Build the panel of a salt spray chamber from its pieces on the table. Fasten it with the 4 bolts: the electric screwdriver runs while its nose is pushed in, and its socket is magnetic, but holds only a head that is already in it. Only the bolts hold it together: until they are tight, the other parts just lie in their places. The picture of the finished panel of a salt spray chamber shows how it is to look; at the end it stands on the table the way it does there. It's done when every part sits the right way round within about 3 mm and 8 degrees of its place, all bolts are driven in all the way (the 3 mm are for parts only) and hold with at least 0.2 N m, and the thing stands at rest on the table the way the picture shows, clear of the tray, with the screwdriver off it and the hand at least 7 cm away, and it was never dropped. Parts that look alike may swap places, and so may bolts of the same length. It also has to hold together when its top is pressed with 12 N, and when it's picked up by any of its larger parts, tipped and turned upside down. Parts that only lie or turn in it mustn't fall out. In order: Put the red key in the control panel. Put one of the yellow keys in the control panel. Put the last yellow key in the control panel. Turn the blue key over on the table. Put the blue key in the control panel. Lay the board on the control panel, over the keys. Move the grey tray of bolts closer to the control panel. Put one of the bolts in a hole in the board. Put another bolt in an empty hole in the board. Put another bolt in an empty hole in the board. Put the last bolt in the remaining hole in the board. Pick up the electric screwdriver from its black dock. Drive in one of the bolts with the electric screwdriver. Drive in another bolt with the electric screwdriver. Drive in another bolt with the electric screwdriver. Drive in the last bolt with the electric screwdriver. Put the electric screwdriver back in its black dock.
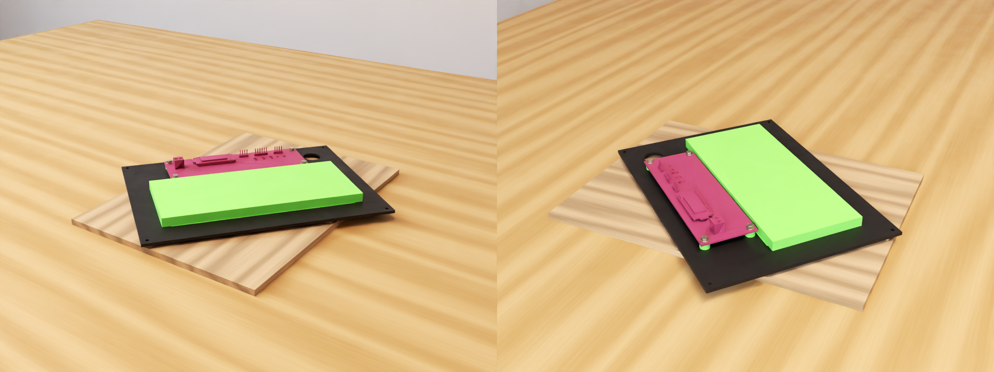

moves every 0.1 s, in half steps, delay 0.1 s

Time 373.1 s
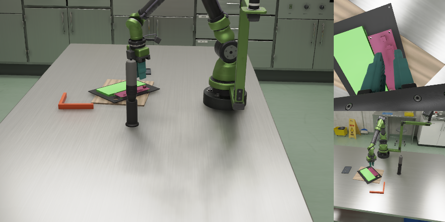C522 R479657729508599506554501416018e529550703

R536494544496564509500
R529496543498564510500
R523498544498564510500
R519500544498562510500
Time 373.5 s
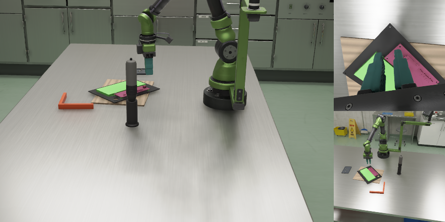C522 R486656737503600501514501401018e535548706

R513500543501562511500
R509500543503564510500
R505500545505564509500
R502500546505564509500e487504496
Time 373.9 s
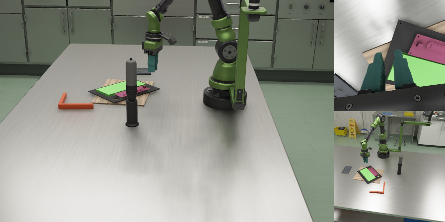C522 R490656748495600502461500408018e537547708

R497502551506564508500
R493502556506564508500
R489502562508562507500
R488502567508562507500
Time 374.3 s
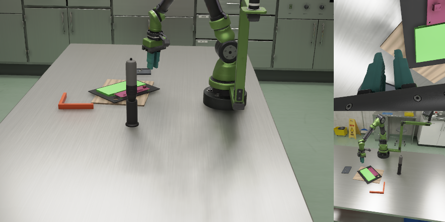C522 R489656759492599510423500436018e533549708

R486504573510564506500
R482502577511564503500
R476504584510564502500
R471504592510564502500
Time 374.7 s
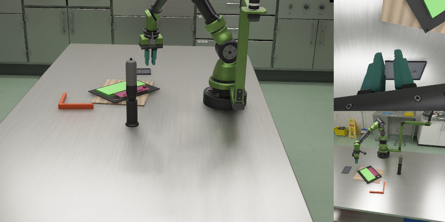C522 R486657773495598519404500473018e521555708

R468506595512564501500
R467508594512562501500
R472512585511562499500
R477516573510560497500
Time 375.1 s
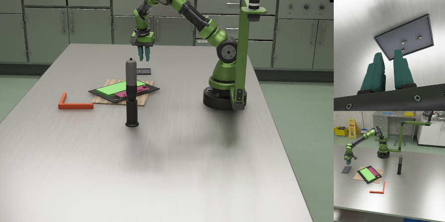C522 R479658796507596526404500527018e504569713

R483518554510552497500
R491520534508542498500
R496518518505528497500
R499514507504516498500
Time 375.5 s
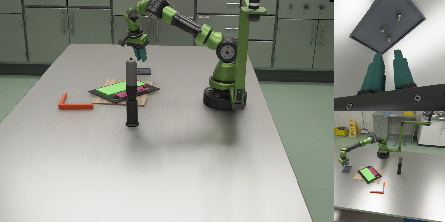C522 R476662806520594527419500559018e494585721

R499508503
R498506501
R500504500500500500500
hold
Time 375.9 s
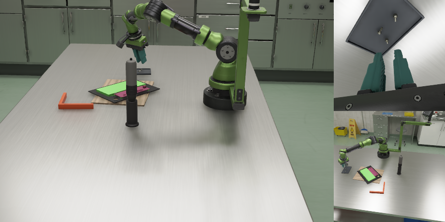C522 R476664807521594527422500563018e493589722

hold
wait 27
R500502500504500498495
R499508498520502483500
R499512498538502469500
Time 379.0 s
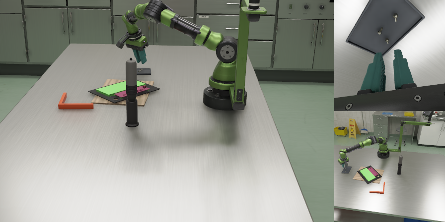C522 R476664806522594528422500563018e492589721

R499512498545502465500e463592429
R499510498543502466500
R496506497534500474500
R498504496524500481500
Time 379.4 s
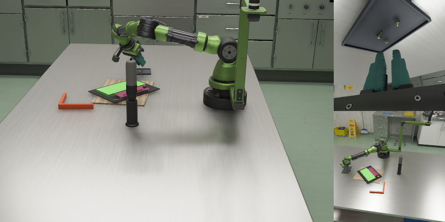C522 R476667806543574552423500564013e485606709

R499502498516502487500
R500502500512502492500
R500502500504500495500
hold
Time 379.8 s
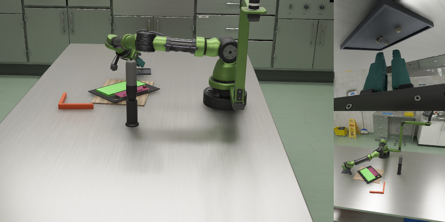C522 R476667806551561561424499565013e484615705

hold
hold
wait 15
R501506502
R502516504
